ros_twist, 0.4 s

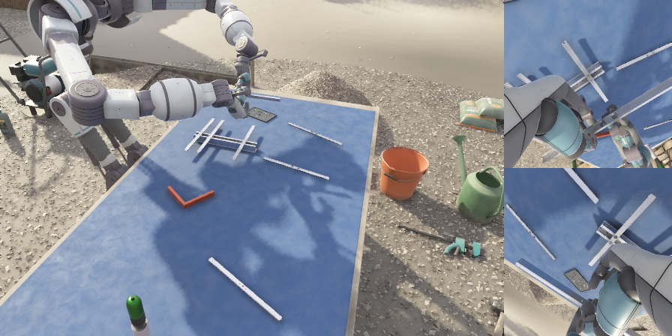R 760 -7 241, -1 100 0, 7 0 -100, 13, tips 24 34 134, 26 82 136, 9 54 92. L 709 20 241, 3 -100 -5, -4 -5 100, 10, tips 22 -41 153, 33 -72 155, 9 -72 155. Base. Camera 1240 -1422 968, -24 77 -59, 95 31 2

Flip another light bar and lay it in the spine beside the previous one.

right_twist: {linear: {x: -0.007, y: -0.128, z: -0.010}, angular: {x: -0.04, y: -0.07, z: 0.06}}
right_gripper: {position: 0.014}
right_thumb: {thumb_x: 0.000, thumb_y: 0.000, thumb_z: 0.000}
right_index: {index_x: 0.000, index_y: 0.000, index_z: 0.000}
right_middle: {middle_x: 0.000, middle_y: 0.000, middle_z: 0.000}
left_twist: {linear: {x: -0.004, y: 0.055, z: -0.010}, angular: {x: 0.15, y: -0.31, z: -0.32}}
left_gripper: {position: 0.000}
left_thumb: {thumb_x: 0.000, thumb_y: 0.000, thumb_z: 0.000}
left_index: {index_x: 0.000, index_y: 0.000, index_z: 0.000}
left_middle: {middle_x: 0.000, middle_y: 0.000, middle_z: 0.000}
cmd_vel: {linear: {x: 0.000, y: 0.000}, angular: {z: 0.000}}
